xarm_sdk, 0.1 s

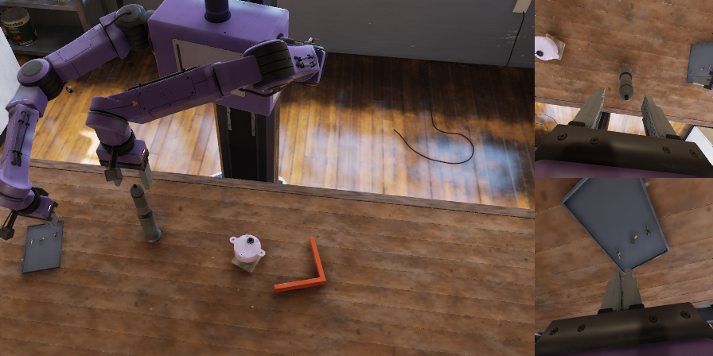R 564 -302 815, -24 -3 -97, 13 -99 0, 6. L 504 -38 1021, -1 1 -100, 18 -98 -1, 60. Base. Camera 1067 488 1923, -58 -20 -79, -33 95 0
right.set_servo_cartesian([564.2, -301.9, 814.8, -179.9, 14.2, 7.4])
right.set_gripper_position(56)
left.set_servo_cartesian([503.5, -37.8, 1021.3, -179.5, 0.5, 10.5])
left.set_gripper_position(545)
base.move(0.0, 0.0, 0.0)

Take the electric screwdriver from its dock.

right.set_servo_cartesian([565.9, -303.5, 798.6, -180.1, 13.8, 7.8])
right.set_gripper_position(73)
left.set_servo_cartesian([496.8, -42.4, 1022.2, -179.5, 0.5, -8.0])
